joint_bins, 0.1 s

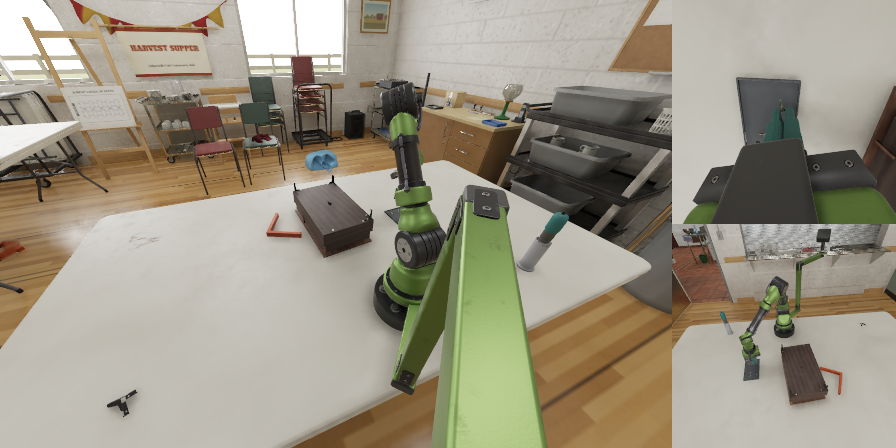R joints 45 33 -39 112 8 56 97, 76 -370 48, -6 5 -100, 48 88 2, 6. Camera 16 421 561, 33 -73 -60, -91 -41 0

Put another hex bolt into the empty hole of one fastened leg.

138 124 137 122 136 141 111 0
